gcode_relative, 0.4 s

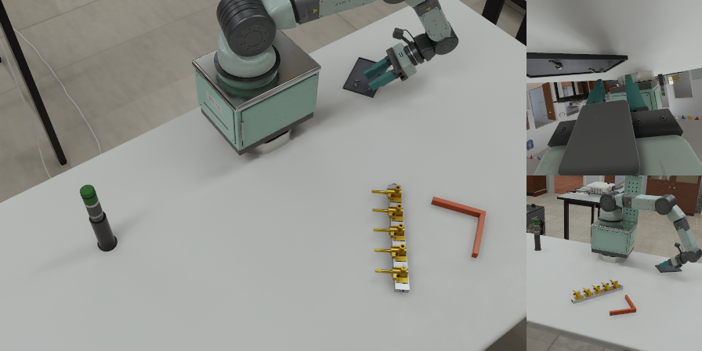R 67 355 48, -34 -75 -57, 91 -42 1, 38. Camera 962 -648 1276, -50 35 -79, 57 82 0

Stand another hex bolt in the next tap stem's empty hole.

G91 G1 X-1.3 Y0.2 Z-2.3 A0.1 B0.2 C-0.1 S38.4
